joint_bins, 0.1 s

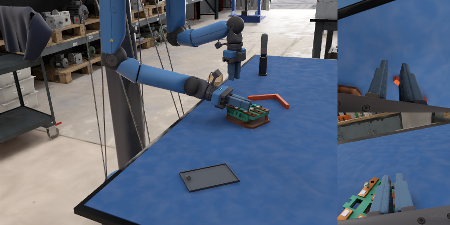R joints -30 -14 86 -97 -29 -76, 506 -91 82, 98 1 -20, 1 -100 1, 11. L joints -9 -10 118 1 -108 -17, 365 168 97, 0 -1 -100, 44 90 -1, 22. Torso joints 716. Base. Camera 852 -1228 559, -47 79 -39, 87 49 -6

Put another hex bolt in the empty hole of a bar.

128 128 127 126 128 130 1 128 128 128 128 128 128 61 128 128 128 128
